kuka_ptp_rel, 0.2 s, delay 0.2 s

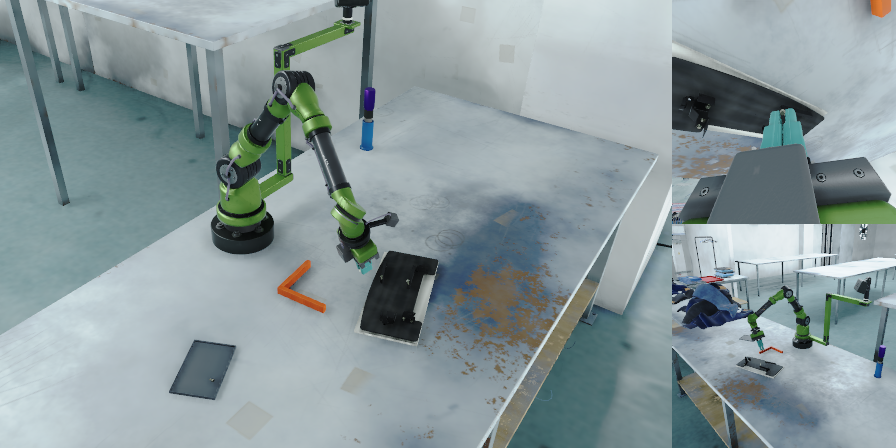R joints -6 30 -27 103 -119 -78 -83, 401 -16 99, -3 41 -91, -91 37 20, 6. Camera 996 -1009 1005, -47 68 -56, 81 58 3

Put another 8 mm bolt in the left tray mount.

PTP_REL {A1 -10.35, A2 2.59, A3 -2.24, A4 -4.30, A5 -6.60, A6 2.11, A7 3.71}
GRIP(0.0)
